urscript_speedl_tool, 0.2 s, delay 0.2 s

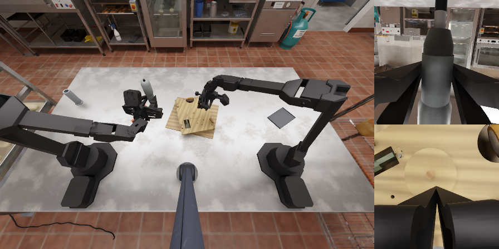R 69 566 441, -32 95 2, 19 4 98, 0. L -156 410 378, 17 16 97, -99 1 17, 29. Head 0 60. Camera 1412, 0 87 50, 100 0 0

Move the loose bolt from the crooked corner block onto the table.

speedl(in_tool([-0.044, -0.041, -0.015, -0.04, -0.17, 0.67]), a=5) # right
rq_move(255) # right
speedl(in_tool([0.000, 0.000, 0.000, 0.00, 0.00, 0.00]), a=5) # left
rq_move(181) # left
set_head([0.00, 0.00])
